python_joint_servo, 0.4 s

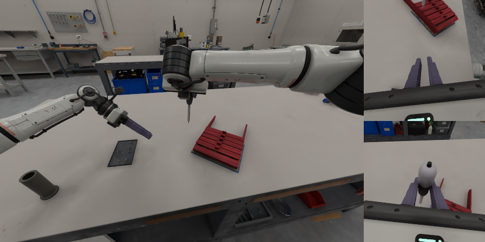R joints 112 8 -97 86 -123 85 89, 637 -14 244, 81 -14 -57, -17 -99 0, 29. L joints 79 48 -75 74 -57 76 -35, 553 165 88, 1 -72 -70, -83 -39 39, 17. Torso joints 217. Base. Camera 158 3 443, 82 3 -57, 4 -100 0
right.servo_j([1.958, 0.141, -1.696, 1.498, -2.144, 1.490, 1.555])
right.gripper.move(0.029)
left.servo_j([1.385, 0.833, -1.302, 1.293, -1.001, 1.320, -0.606])
left.gripper.move(0.017)
torso.move(0.217)
base.move(0.000, 0.000, 0.000)

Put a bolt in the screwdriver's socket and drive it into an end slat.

right.servo_j([1.938, 0.306, -1.744, 1.559, -2.179, 1.397, 1.509])
right.gripper.move(0.020)
left.servo_j([1.609, 0.880, -1.517, 1.499, -1.232, 1.422, 0.025])
left.gripper.move(0.010)
torso.move(0.215)
base.move(0.000, 0.000, 0.001)
